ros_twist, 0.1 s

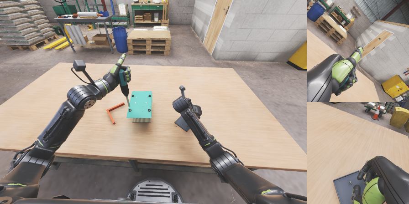R 525 -217 819, 37 1 -93, 2 -100 -1, 5, tips 18 33 106, 18 61 108, 6 44 74, -10 40 66, -21 39 59. L 503 89 1125, 30 -95 -6, -95 -30 0, 0, tips 65 -96 79, 22 -35 69, 5 -33 71, -11 -32 71, -29 -47 78. Base. Head 2 47. Camera 103 4 1368, 68 2 -73, 3 -100 0

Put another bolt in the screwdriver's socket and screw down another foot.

right_twist: {linear: {x: 0.009, y: -0.028, z: -0.034}, angular: {x: 0.01, y: 0.05, z: -0.69}}
right_gripper: {position: 0.004}
right_thumb: {thumb_x: 0.000, thumb_y: 0.000, thumb_z: 0.000}
right_index: {index_x: 0.000, index_y: 0.000, index_z: 0.000}
right_middle: {middle_x: 0.000, middle_y: 0.000, middle_z: 0.000}
right_ring: {ring_x: 0.000, ring_y: 0.000, ring_z: 0.000}
right_little: {little_x: 0.000, little_y: 0.000, little_z: 0.000}
left_twist: {linear: {x: 0.000, y: 0.000, z: 0.000}, angular: {x: 0.00, y: 0.00, z: 0.00}}
left_gripper: {position: 0.000}
left_thumb: {thumb_x: 0.000, thumb_y: 0.000, thumb_z: 0.000}
left_index: {index_x: 0.000, index_y: 0.000, index_z: 0.000}
left_middle: {middle_x: 0.000, middle_y: 0.000, middle_z: 0.000}
left_ring: {ring_x: 0.000, ring_y: 0.000, ring_z: 0.000}
left_little: {little_x: 0.000, little_y: 0.000, little_z: 0.000}
cmd_vel: {linear: {x: 0.000, y: 0.000}, angular: {z: 0.00}}
head: {pan: 0.00, tilt: 0.00}
